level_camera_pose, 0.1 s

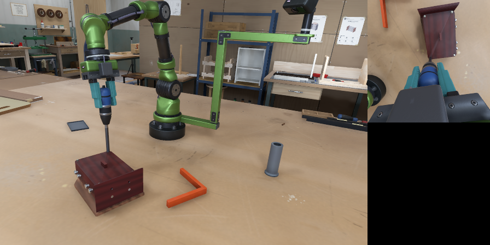R -225 209 704, 15 98 -16, -71 0 -70, 36. Camera 450, 2 35 94, 100 -5 0
R444552426515598484429500430036

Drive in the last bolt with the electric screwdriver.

R444553426515598484429500430026
